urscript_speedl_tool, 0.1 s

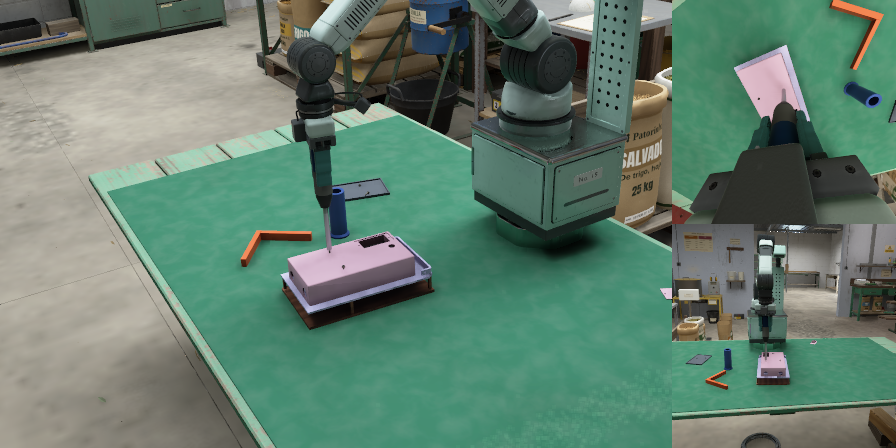R -74 599 1352, 0 100 -1, -22 1 98, 35. Camera 854, -4 46 89, 100 8 0

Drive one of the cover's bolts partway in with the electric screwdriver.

speedl(in_tool([0.000, 0.000, 0.000, 0.00, 0.00, 0.00]), a=5)
rq_move(187)
